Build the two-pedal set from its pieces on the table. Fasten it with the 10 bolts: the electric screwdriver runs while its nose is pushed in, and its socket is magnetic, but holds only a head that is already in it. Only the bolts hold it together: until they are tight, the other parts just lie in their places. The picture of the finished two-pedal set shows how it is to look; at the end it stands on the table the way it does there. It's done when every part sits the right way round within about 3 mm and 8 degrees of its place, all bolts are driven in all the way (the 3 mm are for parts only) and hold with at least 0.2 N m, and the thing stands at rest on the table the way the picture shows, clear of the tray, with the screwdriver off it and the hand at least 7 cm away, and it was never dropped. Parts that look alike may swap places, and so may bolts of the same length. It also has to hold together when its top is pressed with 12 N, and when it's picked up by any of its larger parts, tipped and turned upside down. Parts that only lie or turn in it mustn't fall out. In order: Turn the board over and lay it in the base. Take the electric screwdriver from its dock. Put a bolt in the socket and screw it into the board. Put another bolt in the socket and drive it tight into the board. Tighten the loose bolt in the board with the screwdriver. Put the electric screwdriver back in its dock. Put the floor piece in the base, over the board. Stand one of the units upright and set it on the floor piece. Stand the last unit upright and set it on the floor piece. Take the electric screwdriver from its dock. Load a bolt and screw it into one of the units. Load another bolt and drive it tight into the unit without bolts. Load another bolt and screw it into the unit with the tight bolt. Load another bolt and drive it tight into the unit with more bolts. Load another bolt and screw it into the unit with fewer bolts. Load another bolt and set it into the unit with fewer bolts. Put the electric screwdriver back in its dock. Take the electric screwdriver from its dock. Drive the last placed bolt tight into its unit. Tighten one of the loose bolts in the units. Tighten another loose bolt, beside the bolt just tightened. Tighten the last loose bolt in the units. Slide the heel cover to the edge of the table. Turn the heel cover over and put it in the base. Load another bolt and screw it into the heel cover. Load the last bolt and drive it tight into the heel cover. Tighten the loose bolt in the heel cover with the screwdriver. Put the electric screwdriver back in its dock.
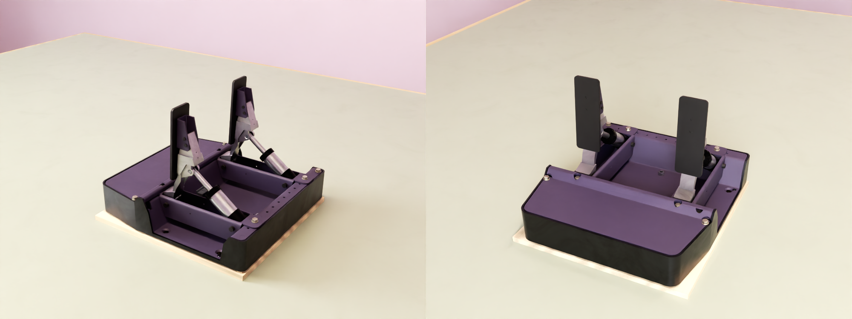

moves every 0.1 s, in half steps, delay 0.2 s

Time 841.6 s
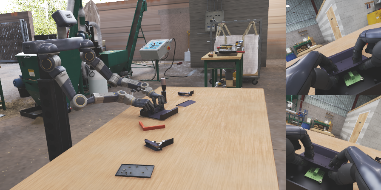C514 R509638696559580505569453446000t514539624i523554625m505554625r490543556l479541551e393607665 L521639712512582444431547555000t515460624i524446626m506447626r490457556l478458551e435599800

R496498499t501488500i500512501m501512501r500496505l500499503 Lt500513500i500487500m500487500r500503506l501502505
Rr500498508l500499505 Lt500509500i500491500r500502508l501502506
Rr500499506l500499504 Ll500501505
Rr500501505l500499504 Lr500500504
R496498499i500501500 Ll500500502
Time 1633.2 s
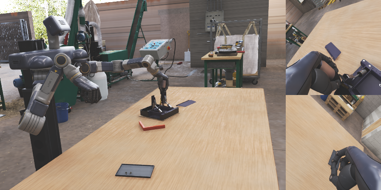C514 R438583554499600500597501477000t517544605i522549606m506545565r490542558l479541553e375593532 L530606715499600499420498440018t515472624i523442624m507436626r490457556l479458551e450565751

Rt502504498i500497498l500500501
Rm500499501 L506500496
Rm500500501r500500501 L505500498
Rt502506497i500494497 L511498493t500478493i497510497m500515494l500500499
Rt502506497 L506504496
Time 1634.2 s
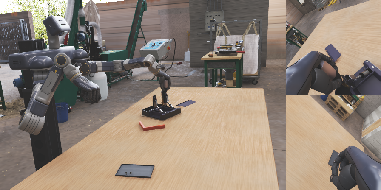C514 R438583554499600500597501477000t515544606i520549607m507544567r490542560l478541554e375593532 L533605715499600499420499440021t518473625i524438625m506434627r490457556l478458551e452565749

Rt503505498i501496498 L503504499
Rm500500499r500500499l500500499 L503504499t501477493i499508498l501500500
Rt502501499i499500499m500499500r500501500l500501500 L503504499
Rt502500500i499500500m500500502r500500502l500500501 L505504498
Rt502502499i500499499m500500503l500500503
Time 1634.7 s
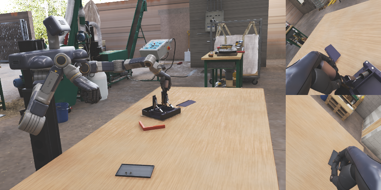C514 R438583554499600500597501477000t516544606i520550607m506544568r490541561l479540555e375593532 L534605715499600500420499440021t517473625i524440625m506435627r490457556l478458551e452564749

Rt503506497i501495497m500500501r500499501l500500501 L503502499
Rm500500498r500500498l500500499 L501500498i499506498
Rl500500498 L501498498m500512495
Rt503505498i501496498r500501498l500500498 L501494498
Rt503504498m500500499 L501492498
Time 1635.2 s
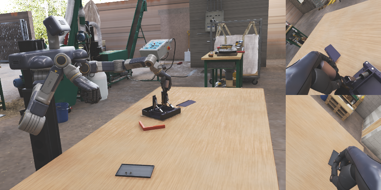C514 R439583554499600500597501477000t516544606i519550607m507544569r490541562l479540556e375593532 L535605715498600499420498440021t517473625i524440625m506435626r490457556l479458551e453564748

Ri501497498 L501488498
Rt502502499i500499499m500500501r500500501l500500501 L501484498t502476493
Rm500500502r500499502l500500502 L501478498m499513495
Ri500498499m500500503 L499472497t502476492
Rt502504498i500497498m500500501 L496476499i498508497
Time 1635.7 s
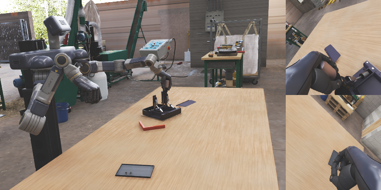C514 R439583554499600500597501477000t516544606i520550607m507544568r490541561l479540555e375593532 L535604714498600499420498440021t518473625i524439625m507434627r490457556l479458551e453564748

hold
Rt502503498r500500499l500500499 L497496501
hold
Lt500477492
Rt503505498i501496498m500500499
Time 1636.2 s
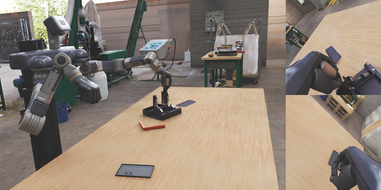C514 R439583554499600500597501477000t515544606i519550607m507543570r490541562l479540556e374593532 L535601714499600499420499440021t519472625i524439625m506434627r490457556l479458551e453563748

Rt503505497m500500498r500501499l500500499
hold
Rt502502499i500498499m499500500l501500500
Rm500500502r500500501l500500501
Rr500499502l500500502 Lt499477492
Rm500500502r500499502
hold
Rr500500501
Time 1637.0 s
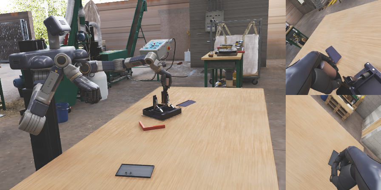C514 R439583554499600500597501477000t516544606i519550607m507543570r490541562l479540556e374593532 L535601714499600499420499440021t519472625i524439625m506434627r490457556l479458551e453563748

Rm500500501 Lt499478493
hold
hold
hold
Rl500499501
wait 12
Lt498477492
hold
hold
hold
hold
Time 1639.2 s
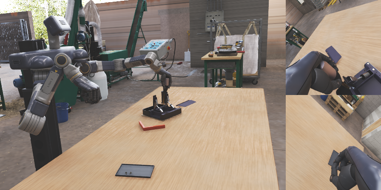C514 R439583554499600500597501477000t516544606i519550607m506543571r490541563l479539558e374593532 L535601714499600499420499440021t518472625i524439625m506434627r490457556l479458551e453563748

hold
hold
hold
hold
hold
hold
hold
hold
hold
hold
Lt499477493
hold
hold
hold
hold
hold
hold
hold
hold
hold
hold
hold
hold
hold
hold
hold
hold
hold
hold
hold
hold
hold
Lt500477493
hold
Lt500477492
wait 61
Lm500513495
hold
hold
hold
Li499507498
hold
hold
Li498508498
hold
hold
hold
Li499508497
hold
hold
hold
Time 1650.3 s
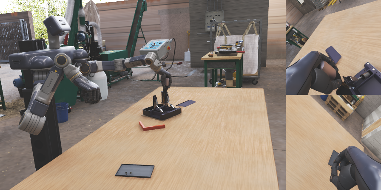C514 R439583554499600500597501477000t516544606i519550607m506543571r490541563l479539558e374593532 L535601714499600499420499440021t518472625i524439625m506434627r490457556l479458551e453563748

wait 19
Lt500477492
hold
hold
hold
hold
hold
hold
hold
hold
hold
hold
hold
hold
hold
hold
hold
hold
hold
Lt501477492
hold
hold
hold
Lt500477492
hold
hold
hold
hold
hold
hold
hold
hold
hold
Lt499477492
hold
hold
hold
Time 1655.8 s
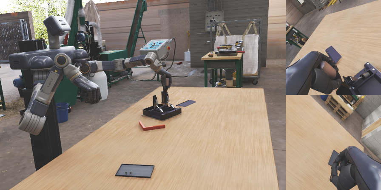C514 R439583554499600500597501477000t516544606i519550607m506543571r490541563l479539558e374593532 L535601714499600499420499440021t519472625i524439625m506434627r490457556l479458551e453563748

hold
hold
hold
hold
hold
hold
hold
hold
hold
hold
hold
hold
hold
hold
hold
hold
hold
hold
hold
hold
hold
hold
hold
hold
hold
hold
hold
hold
hold
hold
hold
hold
hold
hold
hold
hold
hold
hold
hold
hold
hold
hold
hold
Lt499477492
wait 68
Li498509497
hold
hold
Lt499477492
hold
hold
hold
hold
hold
hold
hold
hold
hold
hold
hold
hold
hold
hold
hold
hold
hold
hold
hold
hold
hold
hold
hold
hold
hold
hold
hold
hold
hold
hold
hold
hold
hold
hold
hold
hold
hold
hold
hold
hold
hold
hold
hold
hold
hold
hold
hold
hold
hold
hold
hold
hold
hold
hold
hold
hold
hold
hold
Lm500512496
hold
hold
hold
